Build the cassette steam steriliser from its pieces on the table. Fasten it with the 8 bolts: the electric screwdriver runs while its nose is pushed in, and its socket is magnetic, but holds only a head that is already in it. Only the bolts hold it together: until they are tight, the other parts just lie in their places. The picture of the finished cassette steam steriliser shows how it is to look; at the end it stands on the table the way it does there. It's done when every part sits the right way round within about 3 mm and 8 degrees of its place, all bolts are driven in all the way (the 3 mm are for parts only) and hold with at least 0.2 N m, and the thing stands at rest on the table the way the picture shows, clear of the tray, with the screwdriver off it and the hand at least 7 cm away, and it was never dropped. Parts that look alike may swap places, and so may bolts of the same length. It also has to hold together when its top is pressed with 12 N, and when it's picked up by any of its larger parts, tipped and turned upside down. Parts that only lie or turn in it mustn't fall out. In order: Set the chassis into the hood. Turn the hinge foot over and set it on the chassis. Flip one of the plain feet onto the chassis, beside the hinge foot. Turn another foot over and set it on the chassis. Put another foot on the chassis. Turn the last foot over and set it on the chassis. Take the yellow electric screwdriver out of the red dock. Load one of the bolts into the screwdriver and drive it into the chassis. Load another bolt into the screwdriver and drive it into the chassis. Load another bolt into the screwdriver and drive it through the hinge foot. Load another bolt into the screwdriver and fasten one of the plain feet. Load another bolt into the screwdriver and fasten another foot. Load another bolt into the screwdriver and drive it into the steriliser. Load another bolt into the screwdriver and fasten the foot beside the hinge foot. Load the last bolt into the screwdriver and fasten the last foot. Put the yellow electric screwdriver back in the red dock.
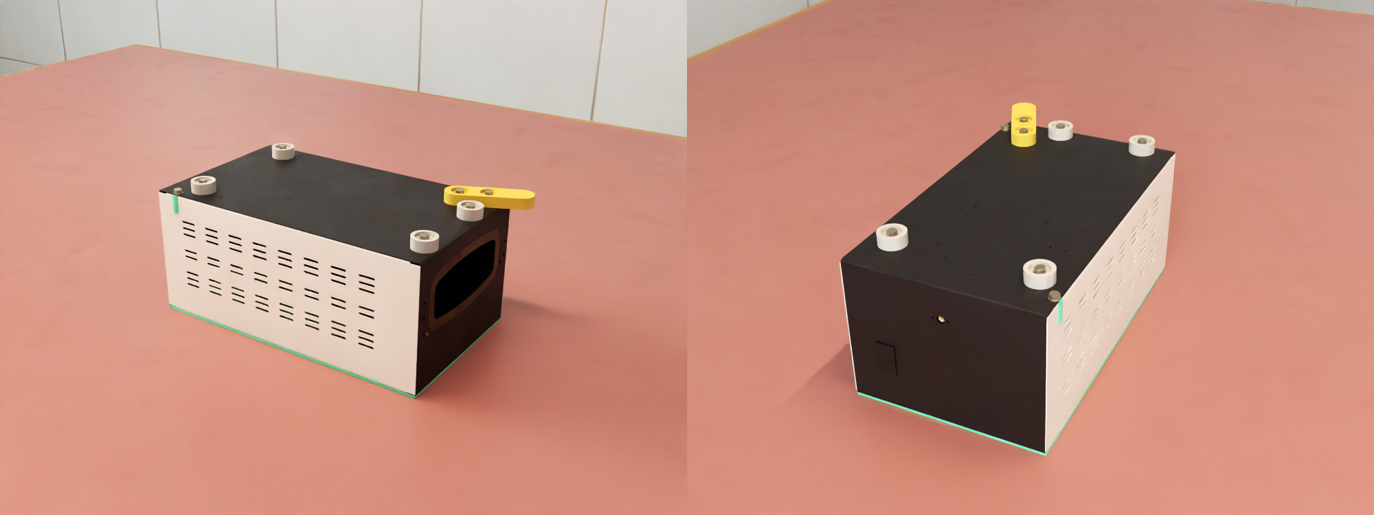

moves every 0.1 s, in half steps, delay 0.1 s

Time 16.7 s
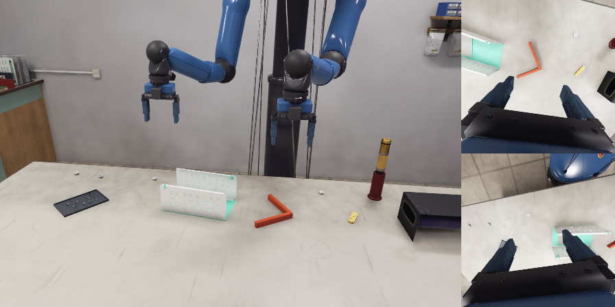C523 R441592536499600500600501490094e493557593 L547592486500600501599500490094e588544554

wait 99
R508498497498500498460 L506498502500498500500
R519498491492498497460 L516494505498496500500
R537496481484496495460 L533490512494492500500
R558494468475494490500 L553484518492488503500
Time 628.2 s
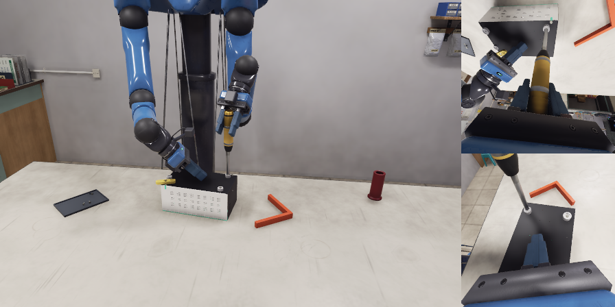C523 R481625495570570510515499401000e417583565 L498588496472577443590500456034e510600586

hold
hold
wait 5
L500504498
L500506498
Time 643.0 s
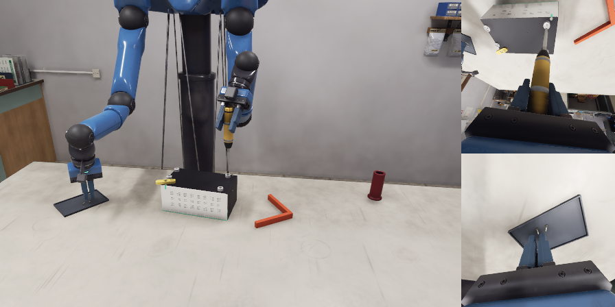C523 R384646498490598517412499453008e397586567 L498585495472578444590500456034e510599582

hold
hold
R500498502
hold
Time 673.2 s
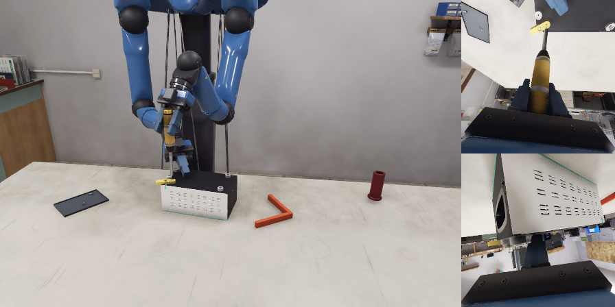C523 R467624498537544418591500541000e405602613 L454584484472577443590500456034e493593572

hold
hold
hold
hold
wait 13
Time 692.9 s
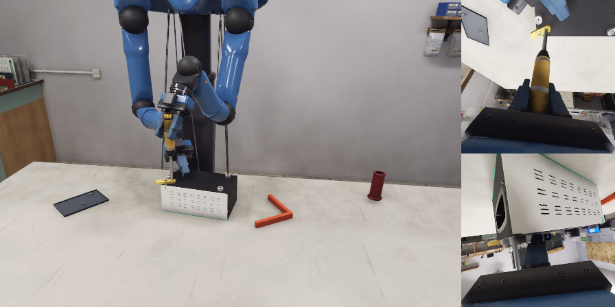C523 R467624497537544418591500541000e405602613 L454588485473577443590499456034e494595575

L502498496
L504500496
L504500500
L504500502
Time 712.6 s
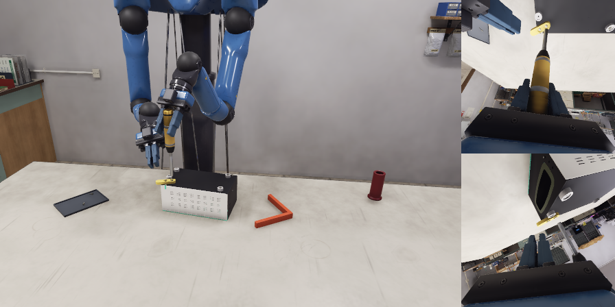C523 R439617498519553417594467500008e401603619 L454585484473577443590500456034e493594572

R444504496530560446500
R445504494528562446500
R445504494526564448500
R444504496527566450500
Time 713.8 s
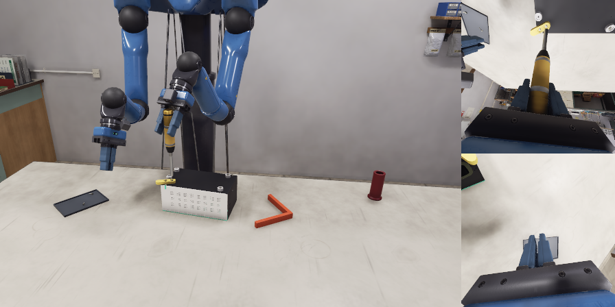C523 R402621495493590456442461428008e402599593 L454585484473577443590500456034e493594572

R458536507549566487500
R456542507554558492500
R454546505548544495500
R452548501538534495500
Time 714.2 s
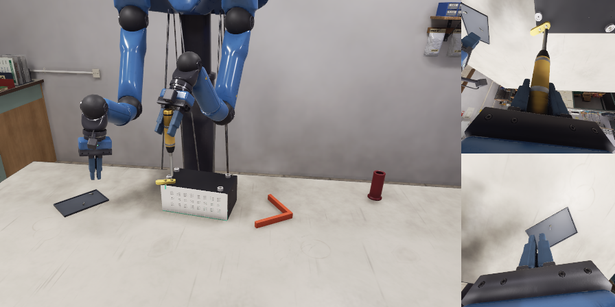C523 R392629496492600495410491458008e399591575 L454585484473577443590500456034e493594573

R456550501524520498500
R462552499510508499500
R474548500
R488538499 L500498502
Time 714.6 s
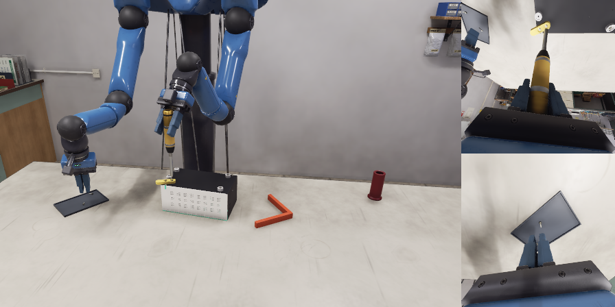C523 R382641495495598517404500474008e394584564 L454585484473577443590500456034e493594572

R498528498
R500516500
R500508500
hold
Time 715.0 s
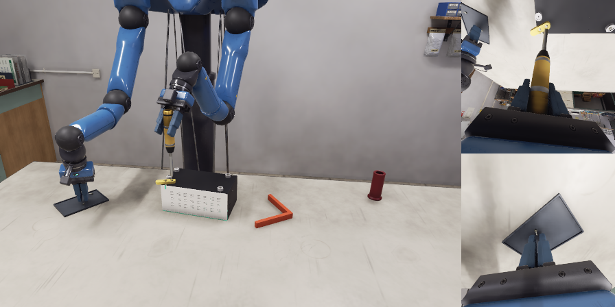C523 R381647495495599517404500473008e394583564 L454585484473577443590500456034e493594573

hold
hold
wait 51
R502500502
R502504502
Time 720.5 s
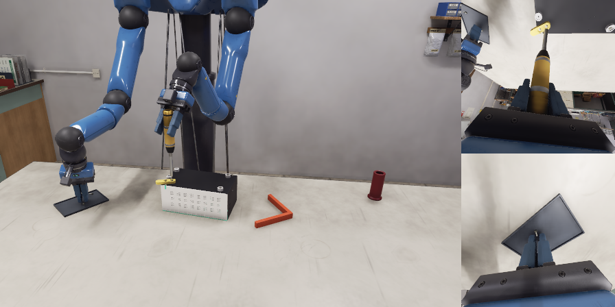C523 R381648495495599516404499473008e394583564 L454585484473577443590500456034e493594573

R502506502
R502506502
hold
R500502500
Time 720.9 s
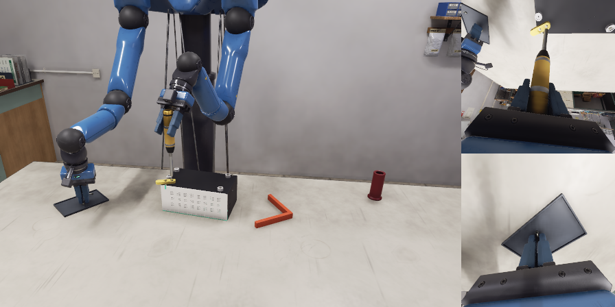C523 R381649495495599516404499473008e394584564 L454585484473577443590500456034e493594573

R500502500
R500504502
R500504502
hold
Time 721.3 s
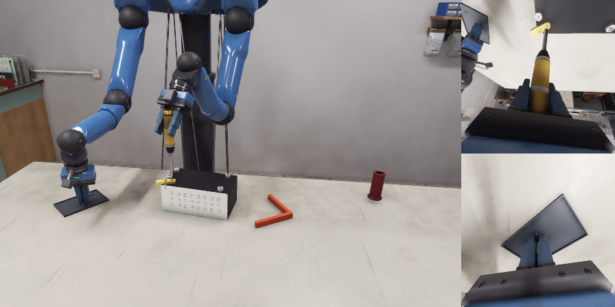C523 R381650495495599516404499473008e394584564 L454585484473577443590500456034e493594573

R500504500
hold
R500500500
hold
hold
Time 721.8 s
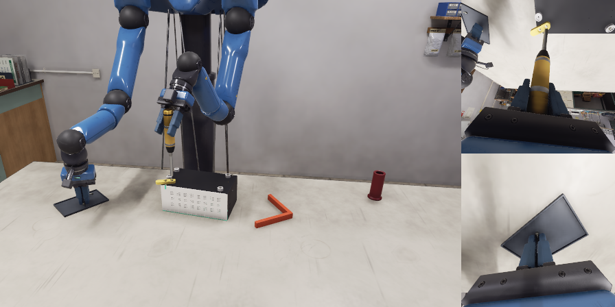C523 R381650495495599516404500473008e394583564 L454585485473577443590500456034e493594573

hold
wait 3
R500500502500500500497
hold
hold
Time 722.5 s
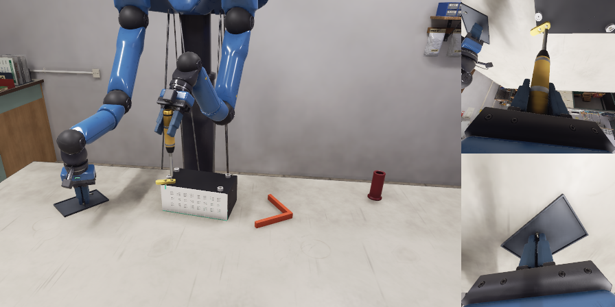C523 R381650495495599516404499473008e394584564 L454585484473577443590500456034e493594573

hold
R498500500500500500504
hold
hold
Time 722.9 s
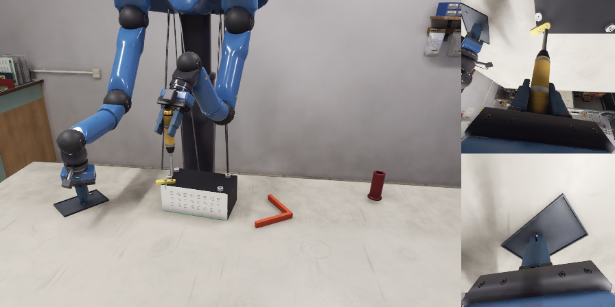C523 R381650495495599516404500473002e394584564 L454585484473577443590500456034e493594573

hold
hold
R500500502500500500497
hold
hold
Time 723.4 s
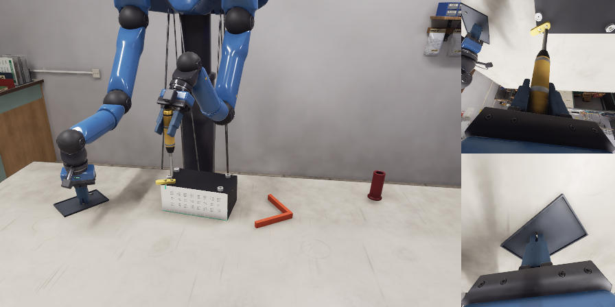C523 R381650495495599516404500473003e394584564 L454585484473577443590500456034e493594573

R500500500500500500509
hold
hold
hold
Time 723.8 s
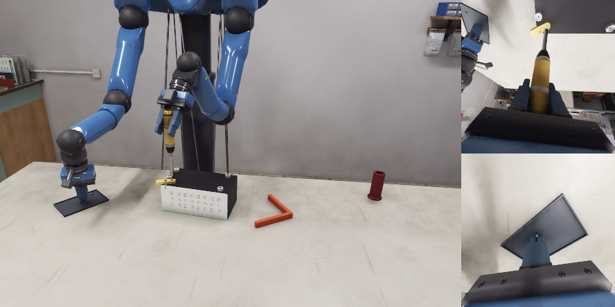C523 R381650495495599516404500473002e394584564 L454585484473577443590500456034e493594573

hold
hold
hold
hold
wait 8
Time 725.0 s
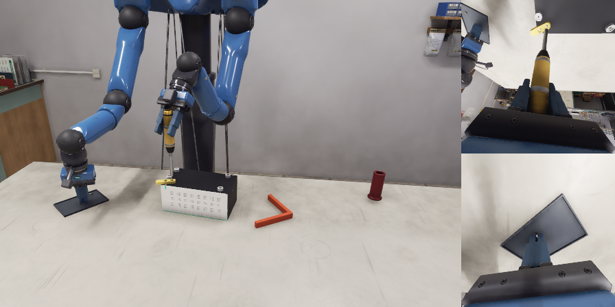C523 R381650495495599516404500473003e394584564 L454585484473577443590500456034e493594573

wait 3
R500496500 L500496502
R500488502 L500492502
R502480502 L494488502
R504468500496496496500 L480484507500502500500
R508460499489492489500 L465482512500506500500
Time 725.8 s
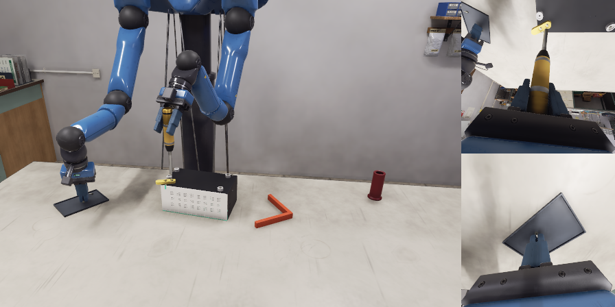C523 R381647495495599516404500473003e394584564 L453584485473577443590500456034e492593572

R514462505479484479500 L443482520500508500500
R523468510468474468500 L424484525500510500500
R531474514457466457500 L414484530500512500500
R537478517448460449500 L410484532500514500500
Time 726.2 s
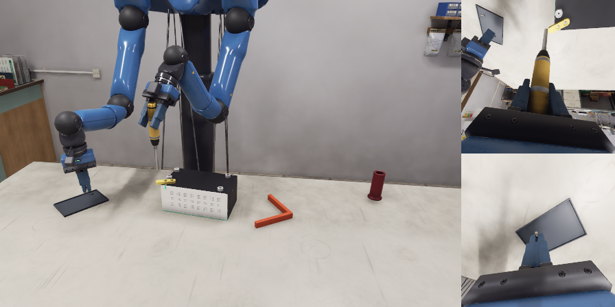C523 R385639496514599497410511457003e393590574 L439580489469578445587500450034e487592571

R542478521444458448500 L410486532502514500500
R546474523442462448500 L410486532502514500500
R546472525440466446500 L410490532500514500500
R544470527438472446500 L412492532500512502500
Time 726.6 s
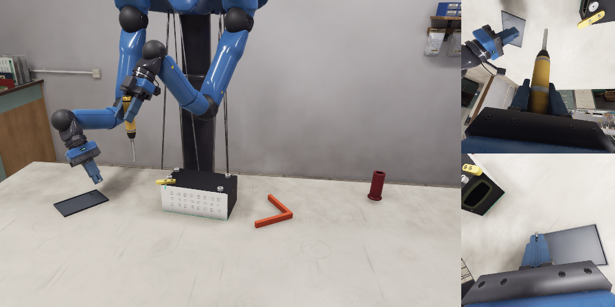C523 R395634501554578469434516426003e391598591 L418578496464578449581499441034e478588570

R540470525441482452500 L422498529500510502500
R534474524449490457500 L436502524500510500500
R525480516462496469500 L457510515
R515486509477500482500 L476516508500504500500
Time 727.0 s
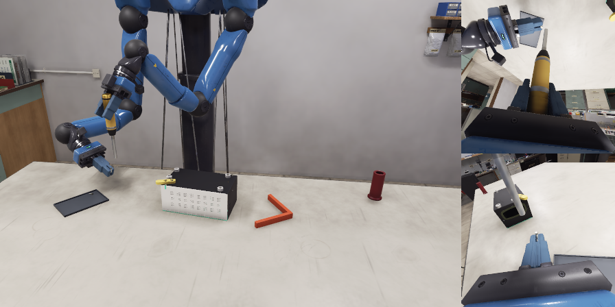C523 R402628507579538453448503415003e393601604 L402578502460578452576500436034e470585572

R506494504489500491500 L490518505
R502498502 L498512502
hold
hold
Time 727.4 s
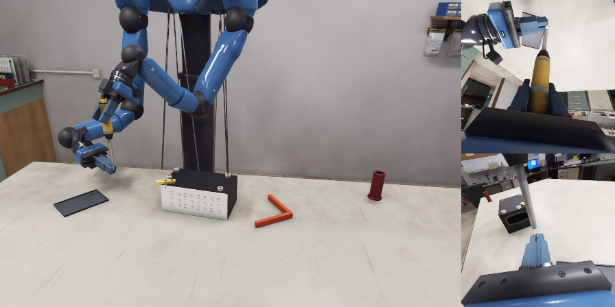C523 R404627507581530450448499415003e394601606 L400582502459578453576500435034e470586573

hold
hold
R500500500
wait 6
L500500502
L500508502
L502514500
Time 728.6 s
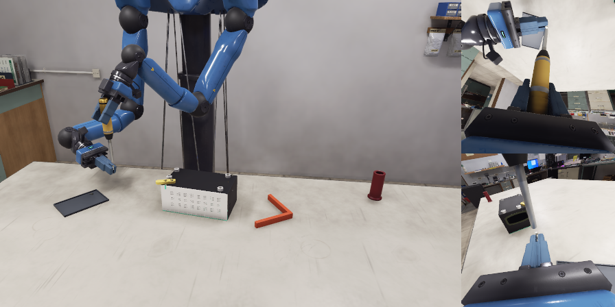C523 R404627507581530450448500415003e394601606 L400582502459578453576500435034e470586573

L502512500
L502510502
L500508502
L500504500
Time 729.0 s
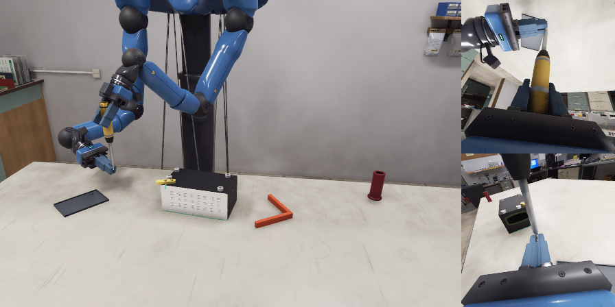C523 R404627507581530450448500415003e394601606 L400585502459578453576500435034e471587574

L500506500
R500496500498500498500 L500508500
R500496500493500490500 L500506502
R502496500489500483500 L502502502
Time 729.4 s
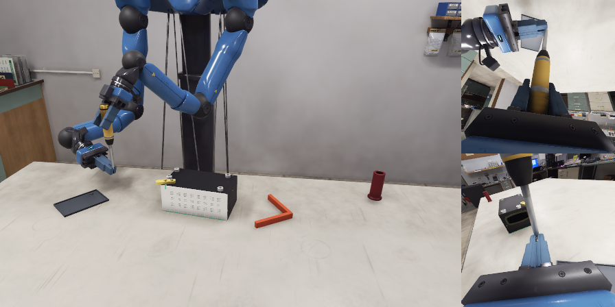C523 R404627507581530450448500415003e394601606 L400586502459578453576500435034e471588575

R502496498489500479500
R502496498489500479500
R504496498487500481500
R504496498487500481500
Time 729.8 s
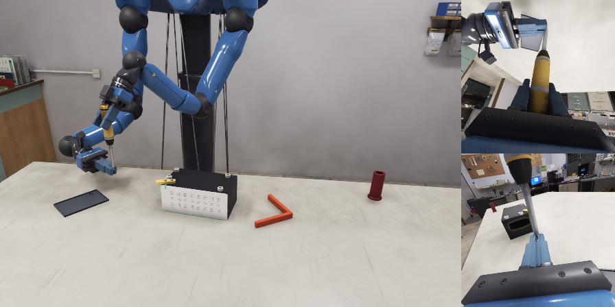C523 R404627507585514448448500415003e393601605 L400587502459578452576500435034e472588575

R502496500489500481500
R502496500489500483500 L500502502
R502496500493500488500 L500504502
L500506502
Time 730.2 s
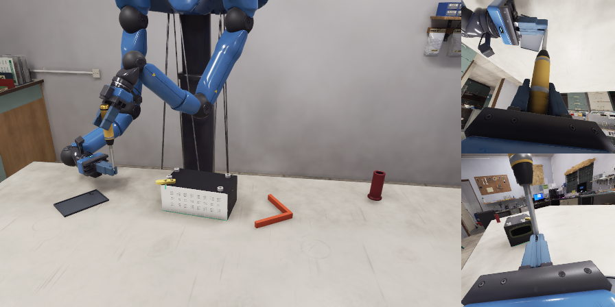C523 R405627507585497448448500415003e391601602 L400587502459578452576499435034e472588575

L502508502
R500496500
hold
L500504504
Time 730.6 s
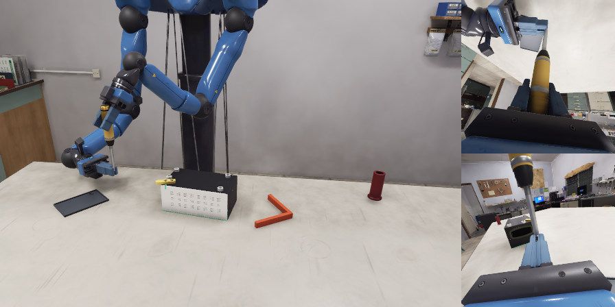C523 R405627507585496448448500415003e391600602 L400587502459578452576499435034e472588575

R500496500500500502500 L498504504
R500496500502500506500 L498504502
R500496502505500508500 L498504500
R498496502507500510500 L500504498
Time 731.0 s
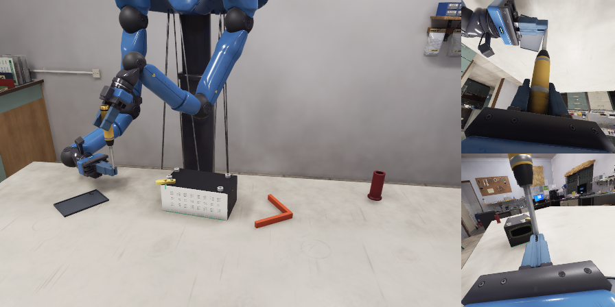C523 R405627507585499448448500415003e392601602 L400587502460578452576499435034e472588575

R500496500505500508500 L502504500
hold
L502502502
R500500500500500500500 L500498502500500500500
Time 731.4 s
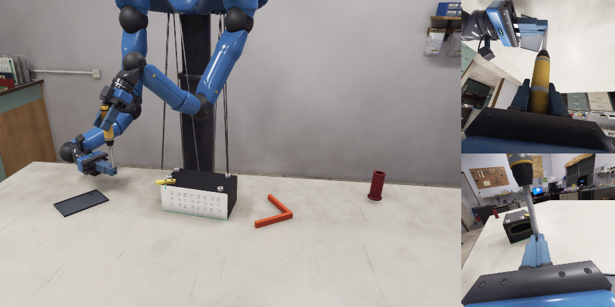C523 R405627507585506448448500415003e392601604 L400587502459578452576500435034e472588575

hold
hold
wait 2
R500496502
hold
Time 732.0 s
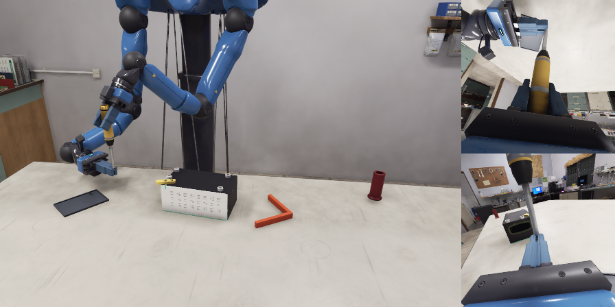C523 R405628507585506448448500415003e392601604 L400587502459578452576500435034e472588575

R500494500496500494500 L500498500
R500492500493500490500 L502496500
R500494500495500492500
hold
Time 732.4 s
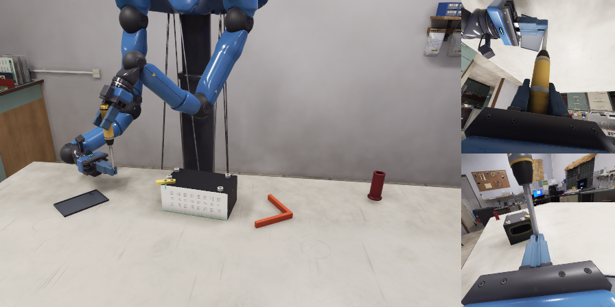C523 R405627507585502448448500415003e392601603 L400586502459578452576500435034e472588575

hold
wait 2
R500498500500500498505
hold
hold
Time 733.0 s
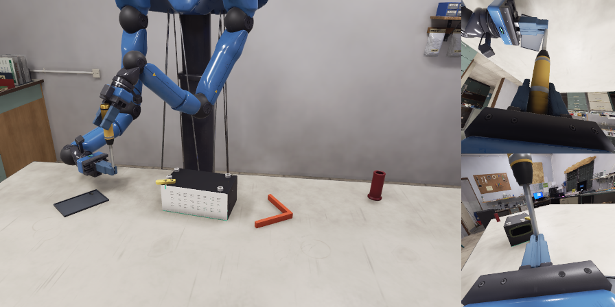C523 R405627507585500448448500415002e392601603 L400586502459578452576500435034e472588575

hold
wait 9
L500498502
L500492502
L500486500
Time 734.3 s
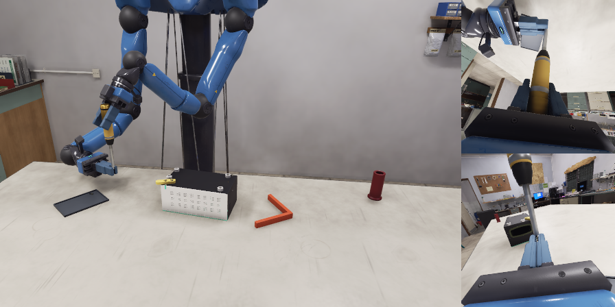C523 R405627507585500448448500415005e392601603 L400586502459578452576500435034e472588575

L500480500
R500500502 L500478500
L500478500
L500482500
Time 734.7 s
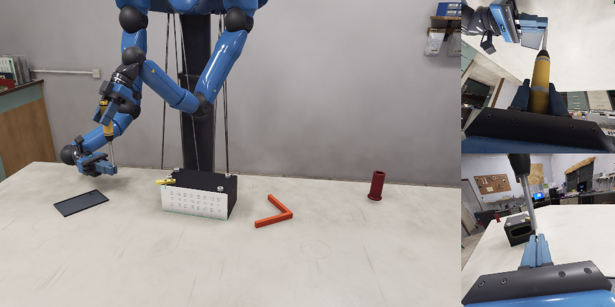C523 R405627507585500448448500415005e392601603 L400583502459578452576500435034e470587574

L500490502
hold
hold
hold
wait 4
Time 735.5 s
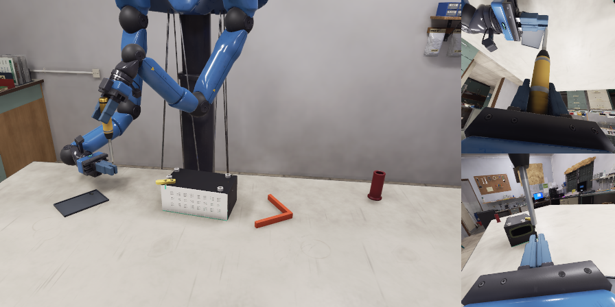C523 R405627507585500448448500415005e392601603 L400581502459578452576500435034e470586573

hold
hold
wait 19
L502492500
R500498500500500502497 L504484502
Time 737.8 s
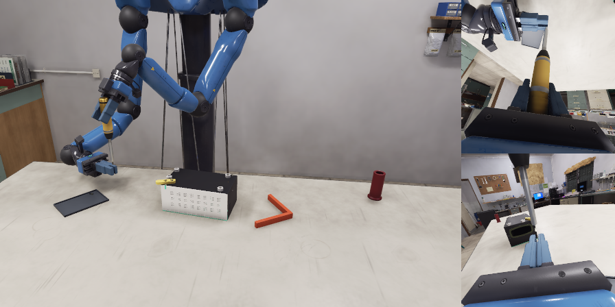C523 R405627507585500448448500415005e392601603 L400581502459578452576500435034e470586573

R508494501492498507500 L516478497500498500500
R516490503485496513500 L534476492500494500500
R530478504472490524500 L559482486500492500500
R546466503456486537500 L581492480500490500500
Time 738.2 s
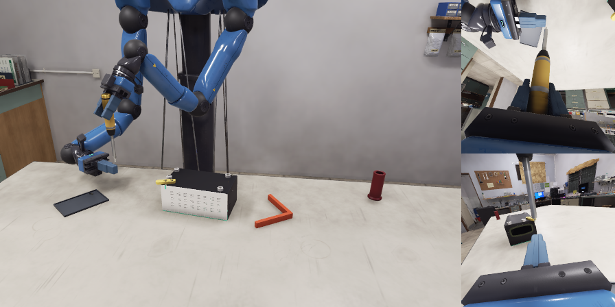C523 R406626507586502449450493414000e392601603 L404577501460578451577500436034e470585571

R556460502445482548500 L593500478500486500500
R560458502437480552500 L599506479500484500500
R564464500436478555500 L601508479500484500500
R568474501436478557500 L601508477500486500500
